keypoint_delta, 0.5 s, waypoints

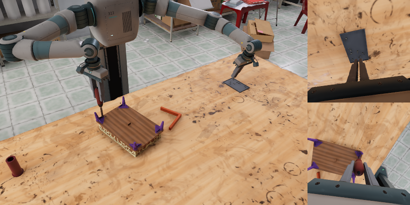R -269 721 969, 0 100 1, -80 0 60, 35. L 530 863 1392, -18 94 29, -86 0 -51, 6. Base. Camera 1684, 0 62 79, 100 0 0

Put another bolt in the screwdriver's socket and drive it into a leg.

R500504500472499521529499479 L500500500496500497504500502 B500500500
